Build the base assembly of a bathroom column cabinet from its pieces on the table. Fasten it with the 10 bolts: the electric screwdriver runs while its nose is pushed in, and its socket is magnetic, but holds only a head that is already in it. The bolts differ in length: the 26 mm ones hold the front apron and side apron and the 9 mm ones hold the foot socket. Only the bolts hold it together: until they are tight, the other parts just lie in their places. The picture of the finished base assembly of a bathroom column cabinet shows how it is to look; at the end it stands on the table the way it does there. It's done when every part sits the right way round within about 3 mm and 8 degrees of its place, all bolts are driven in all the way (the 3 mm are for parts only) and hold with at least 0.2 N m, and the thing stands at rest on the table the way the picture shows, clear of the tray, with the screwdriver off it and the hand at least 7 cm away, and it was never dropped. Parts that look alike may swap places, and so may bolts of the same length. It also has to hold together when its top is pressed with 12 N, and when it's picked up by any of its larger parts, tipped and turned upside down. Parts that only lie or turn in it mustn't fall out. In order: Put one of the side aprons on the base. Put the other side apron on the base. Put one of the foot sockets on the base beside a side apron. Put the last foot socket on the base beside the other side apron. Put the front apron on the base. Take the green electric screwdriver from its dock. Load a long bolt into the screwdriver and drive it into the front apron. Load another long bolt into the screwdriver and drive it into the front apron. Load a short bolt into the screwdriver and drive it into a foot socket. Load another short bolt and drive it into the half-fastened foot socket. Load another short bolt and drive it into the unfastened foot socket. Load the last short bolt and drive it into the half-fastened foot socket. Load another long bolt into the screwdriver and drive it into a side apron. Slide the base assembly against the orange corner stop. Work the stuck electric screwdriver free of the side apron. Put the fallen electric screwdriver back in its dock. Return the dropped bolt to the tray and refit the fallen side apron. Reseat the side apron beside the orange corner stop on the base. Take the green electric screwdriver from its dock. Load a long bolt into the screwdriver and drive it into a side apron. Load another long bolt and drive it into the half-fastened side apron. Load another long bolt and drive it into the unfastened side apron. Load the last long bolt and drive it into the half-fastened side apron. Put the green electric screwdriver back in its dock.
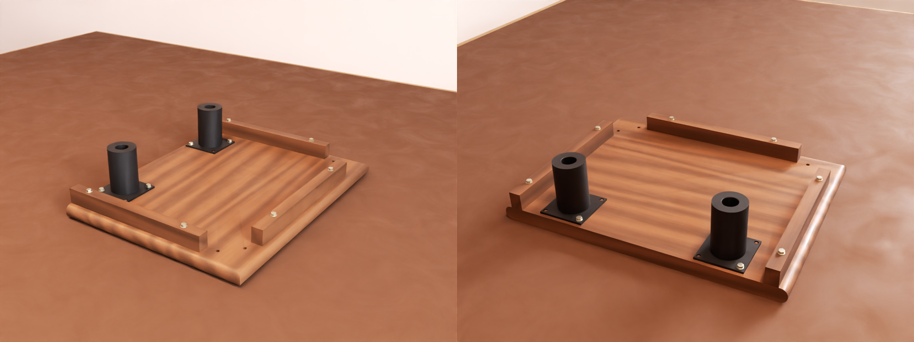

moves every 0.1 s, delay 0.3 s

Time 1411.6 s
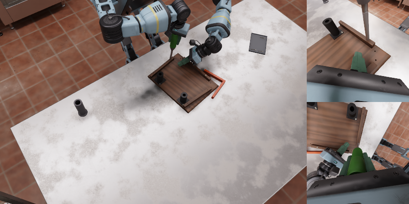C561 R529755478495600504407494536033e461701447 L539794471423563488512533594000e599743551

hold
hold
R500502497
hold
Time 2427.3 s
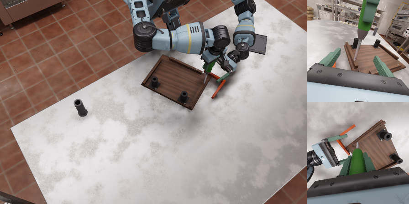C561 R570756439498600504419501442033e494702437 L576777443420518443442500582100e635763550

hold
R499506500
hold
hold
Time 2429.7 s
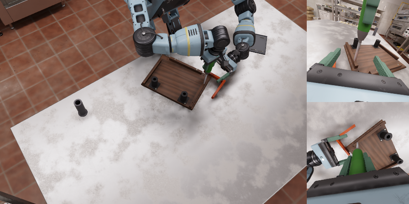C561 R570756439498600504419501442033e494710437 L576777443420518443442500582100e636763550

hold
hold
hold
hold
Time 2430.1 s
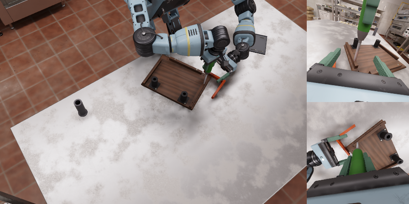C561 R570756439498600504419501442033e494710437 L576777443420518443442500582100e636763550

hold
hold
hold
hold
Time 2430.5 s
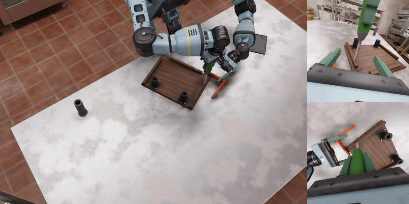C561 R570756439498600504419501442033e494710437 L576777443420518443442500582100e636763550

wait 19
R499505500
hold
R499505500
hold
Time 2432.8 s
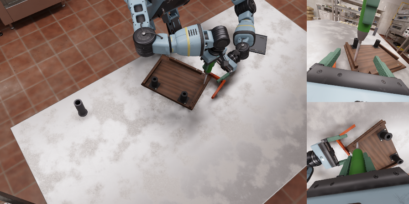C561 R570756439498600504419501442033e494710437 L576777443420518443442500582100e636763550

R500506499
hold
R499505500
R499505500
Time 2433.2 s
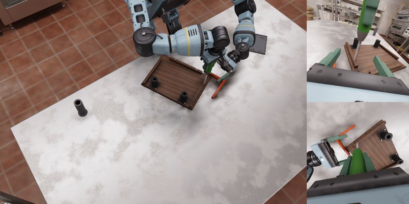C561 R570757439498600504419501442033e494710437 L576777443420518443442500582100e636763550

hold
R499506500
hold
hold
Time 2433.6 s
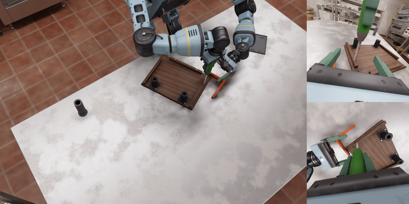C561 R570757439498600504419501442033e494710437 L576777443420518443442500582100e636763550

hold
hold
R499506499
hold
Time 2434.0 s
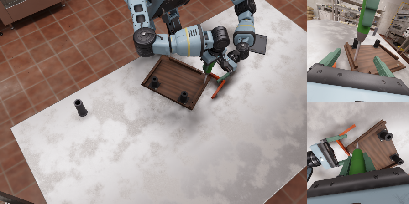C561 R570757439498600504419501441033e494710437 L576777443420518443442500582100e636763550

hold
hold
hold
hold
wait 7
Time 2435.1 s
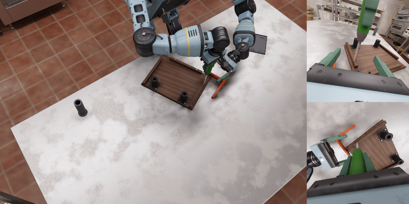C561 R570757439498600504419501442033e494710437 L576777443420518443442500582100e636763550

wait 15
Re504532503
hold
hold
hold
hold
hold
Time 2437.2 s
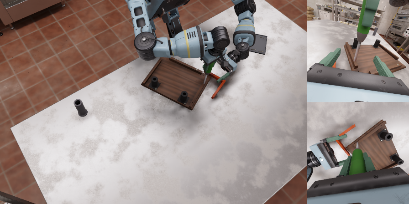C561 R570757439498600504419501442033e495718437 L576777443420518443442500582100e635762550

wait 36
R500505500
R499495500e499491499
R498480499e498475498
R498477499e498473498
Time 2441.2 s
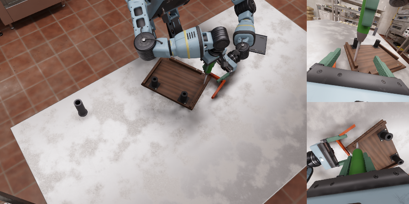C561 R570757439498600504419501442033e495718437 L576777443420518443442500582100e635762550

R500482501
R500492501e499491500
hold
hold
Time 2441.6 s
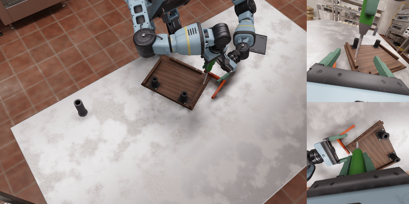C561 R570750438497600504419500442033e495709437 L576777443420518443442499582100e636763550

hold
hold
hold
hold
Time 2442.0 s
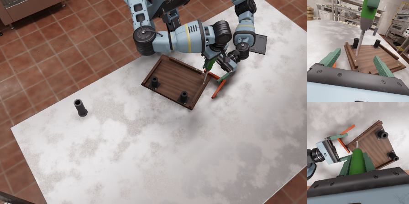C561 R570749438497600504419500442033e495708437 L576777443420518443442500582100e636763550

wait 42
L503498503
L507496506
L516493512
L524489518501500500486
L532489524506498498500
L538491529513495496473
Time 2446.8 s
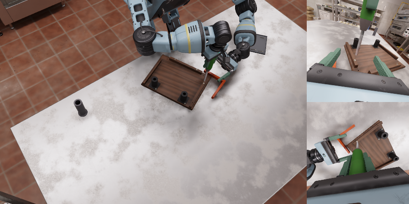C561 R570749438497600504419500442033e495708437 L578776445420518443442500582100e639762553

L541498533520492495500
L541504536526490493470
L541508538529490492500
L541508540530489492475e524453523
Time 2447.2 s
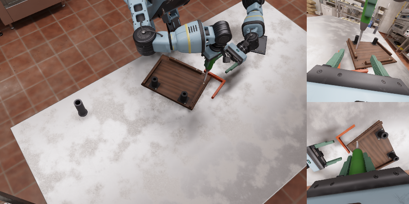C561 R570749438497600504419500442033e495708437 L593772456424529442437491577065e654752565

L540508540530488492500
L540506540529488492500
L540507539529485493500
L542506537527480494500
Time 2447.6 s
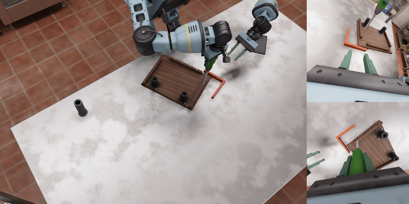C561 R570749438497600504419500442033e495707437 L611775474439561450423469556026e665732577

L540507535524475495500
L537508531520472496500
L535509528517470496500e503487519
L533509528516468496500
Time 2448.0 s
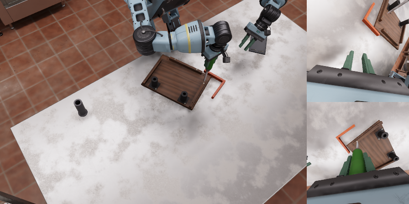C561 R570749438497600504419500442033e495707437 L629778491457584466410460518026e668722586

L532508530515468496500
L532508530514468496500
R500499501 L532509530514467496500
L531509529513467496500
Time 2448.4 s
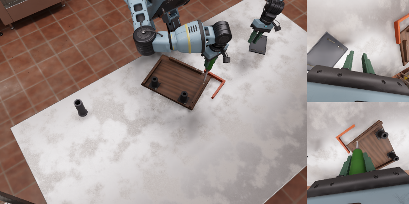C561 R570749438497600504419500442033e495707437 L645781504476593473412468465026e669718595

L530508529513468496500
L529508530514468496500e500495506
L523512524512474497500
L517517516508482498500
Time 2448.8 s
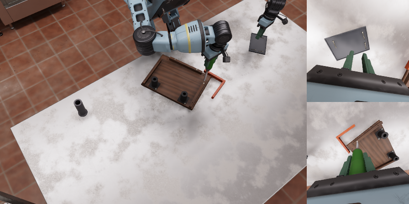C561 R570749439497600504419500442033e495707437 L659785517492599485440484422026e669717601

L509518509504490499500
R500499500 L504513504502496499500
L501506501
hold
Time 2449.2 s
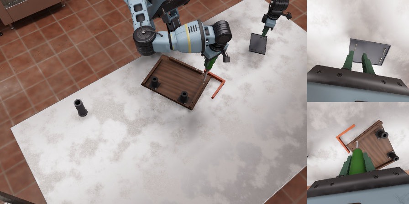C561 R570749439497600504419500442033e495708437 L668791526499600499471499404026e669717601

hold
hold
hold
hold
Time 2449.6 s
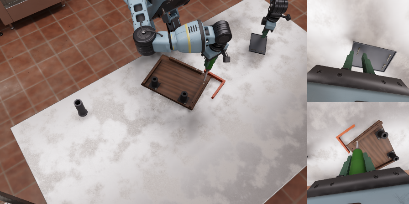C561 R570749439497600504419500442033e495708437 L668794527499600500472500404026e669718601

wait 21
L500500500500500500490
L501502500
L502506500500500500494
L502510499
L500511499
L500510500
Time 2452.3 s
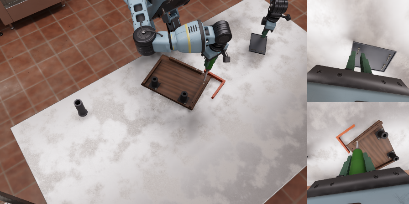C561 R570749439497600504419500442033e495708437 L669794527499600500472500404013e669718601

L500508500
L500505500
L501502500500500500487
hold
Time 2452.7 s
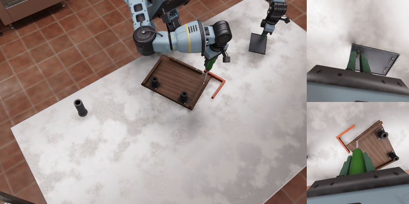C561 R570749439497600504419500442033e495708437 L669799526499600500472500404013e669720599

hold
hold
L500502501
hold
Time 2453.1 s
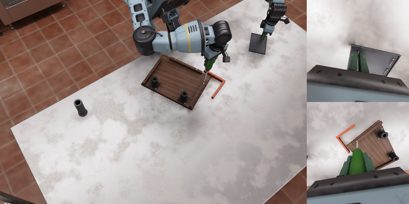C561 R569749439497600504419500442033e495708437 L669799526499600500472500404000e669720599

hold
hold
hold
hold
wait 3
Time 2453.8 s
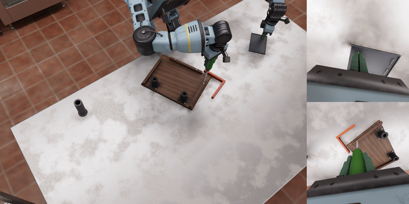C561 R569749439497600504419500442033e495708437 L669799526500600500472500404002e669720599

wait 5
L500498500
L501493500
L497482496497503499500
L490473490492507499500
L480477481486514498500
L471488471479520497500
L466494467476523496500e498501508
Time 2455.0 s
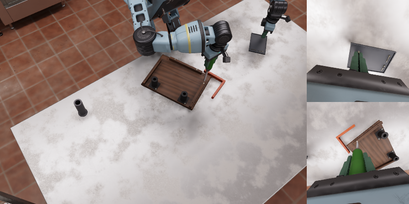C561 R570749439497600504419500442033e495708437 L667792524500600495467495406002e669718602

L466494466475524496500
L464495465474525497500
L461497467474525497500
R502496502 L460496467474525496500e500510495
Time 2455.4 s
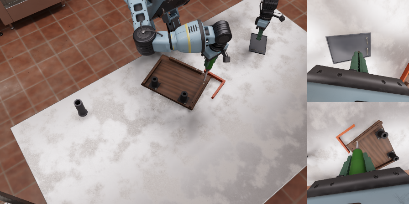C561 R570749439497600504419500442033e495707437 L654788510499592462438469428002e668718605

R506494506 L460496467474525496500
R512490513 L461495467474525496500
R518484520e518488504 L462494467474524497500
R523481527e523479507 L461494469474524497500e500506470
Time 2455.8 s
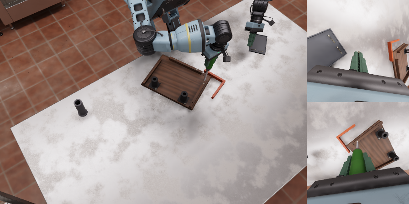C561 R571748440497600504419500442033e496707437 L636786495483572433416454472002e668723603

R527479530 L461495470474525496500
R529478531 L462495471474525496500
R529478531e532481514 L462496473475524496500
R525481527e526475514 L462495473475524496500
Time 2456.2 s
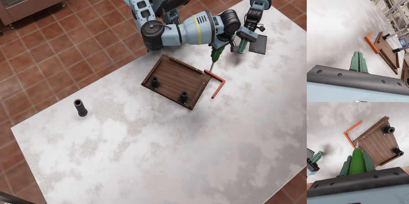C561 R580740451497600504419500442033e507700440 L619783481458544421412459524002e668725589

R519487521 L464495475476523496500
R514497512 L468494478479520497500
R509508505 L473496483483517497500
R505511501 L480496488488512498500
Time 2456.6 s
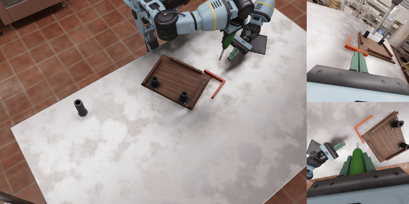C561 R591733463497600504419500442033e518692446 L603781469432518429427482566002e664725565

R503509500 L487498493492507499500
R501504500 L494499497496503500500
R500501500 L498499499499501500500
L500499500
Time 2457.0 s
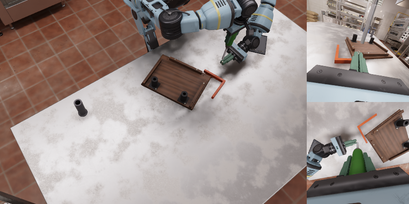C561 R594737464497600504419500442033e521694447 L593780464419508441441498581002e658728553

hold
hold
hold
hold
hold
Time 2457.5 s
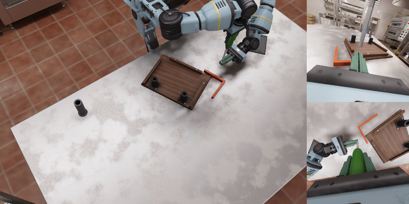C561 R594737464497600504419500442033e521694447 L593780463419507442442499581002e658728552

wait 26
R499501500
R498504500
R498506500
R499505500
R500504500
R500505500
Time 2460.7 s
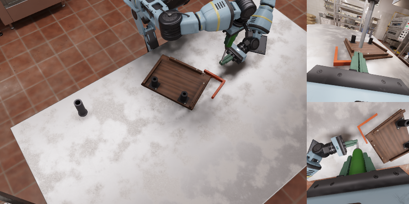C561 R594739464497600504419500442033e520695446 L593780463419507442442499581002e658728552

R499505500
R499505499
R500506499
R500507499
